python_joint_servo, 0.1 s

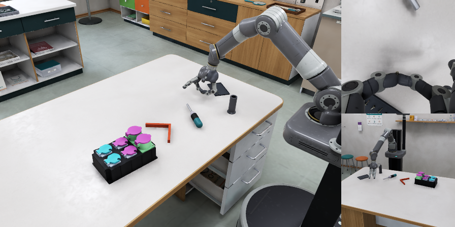R joints -12 45 -22 92 23 43 -53, 718 -30 41, 22 6 -97, 95 22 23, 0, tips 0 -11 157, 30 106 170, 0 7 160, -30 108 170. Torso joints 680. Base. Camera -129 1197 915, 55 -61 -57, -74 -67 1
arm.servo_j([-0.201, 0.792, -0.390, 1.604, 0.402, 0.751, -0.930])
arm.gripper.move(0.000)
arm.move_thumb(0.000, -0.011, 0.157)
arm.move_index(0.030, 0.106, 0.170)
arm.move_middle(0.000, 0.007, 0.160)
arm.move_ring(-0.030, 0.108, 0.170)
torso.move(0.680)
base.move(0.000, 0.000, 0.000)

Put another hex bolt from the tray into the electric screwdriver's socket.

arm.servo_j([-0.138, 0.774, -0.248, 1.586, 0.367, 0.744, -1.174])
arm.move_thumb(0.000, -0.010, 0.156)
arm.move_index(0.030, 0.108, 0.168)
arm.move_middle(0.000, 0.006, 0.160)
arm.move_ring(-0.030, 0.116, 0.164)
